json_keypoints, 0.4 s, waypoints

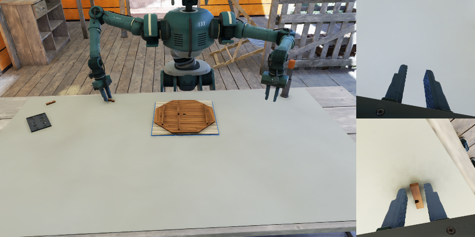R 196 -485 18, 9 19 -98, -90 44 0, 28. L 481 362 141, 0 0 -100, -56 -83 0, 28. Base. Camera 1610 -129 793, -83 3 -55, 5 100 -1
{"right": {"points": [185.5, -507.6, 135.5, 218.1, -495.5, 18.2, 174.9, -474.1, 18.3]}, "left": {"points": [481.1, 362.2, 261.5, 467.5, 342.1, 141.5, 494.0, 381.8, 141.4]}, "base": [0.0, 0.0, 0.000]}

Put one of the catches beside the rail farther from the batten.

{"right": {"points": [186.0, -507.4, 134.1, 206.2, -489.4, 16.7, 188.2, -480.2, 16.8]}, "left": {"points": [481.0, 362.3, 261.4, 467.4, 342.2, 141.5, 493.9, 381.9, 141.4]}, "base": [0.0, -0.2, 0.000]}
